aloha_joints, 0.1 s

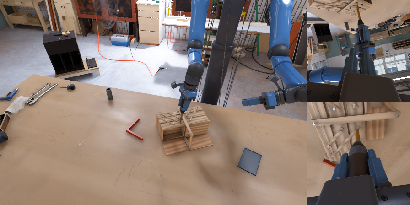R joints -6 27 76 -10 -96 -121, 622 -197 255, 13 -15 -98, 82 58 2, 33. L joints 7 37 57 63 -102 62, 631 91 359, -4 -88 -47, 88 -25 40, 10. Torso joints 841. Base. Camera 1379 -142 948, -72 -21 -67, -27 96 -1
[0.130, 0.644, 1.001, 1.093, -1.772, 1.082, 0.10, -0.102, 0.475, 1.321, -0.166, -1.681, -2.109, 0.35, 0.841, 0.000, 0.000, 0.000]

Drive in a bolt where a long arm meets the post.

[0.129, 0.648, 0.994, 1.092, -1.769, 1.080, 0.11, -0.099, 0.484, 1.298, -0.164, -1.675, -2.110, 0.00, 0.841, 0.000, 0.000, 0.000]
